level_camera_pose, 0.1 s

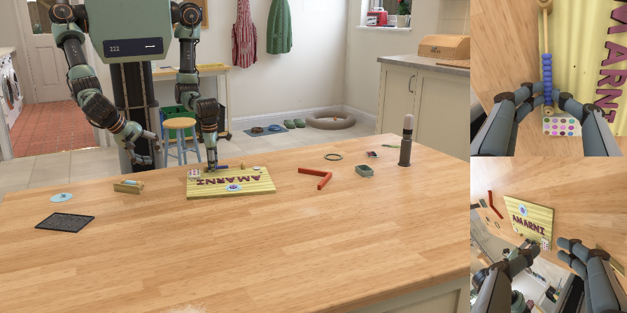R -285 441 1265, 50 77 40, -79 60 -16, 25, tips 0 -22 146, 12 21 147, -12 21 147. L -108 582 1506, 3 100 5, 5 5 -100, 7, tips 0 12 144, 12 -13 147, -12 -11 146. Base. Camera 617, -1 34 94, 100 4 0
R429610566550577540421560484025t500500500i500500500m500500500 L473645627503600505505505400007t500500500i500500500m500500500 B500500500

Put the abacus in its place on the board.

R429610566550577540421559484025 L473645626503600505502505400000t500470481i500526487m500524487
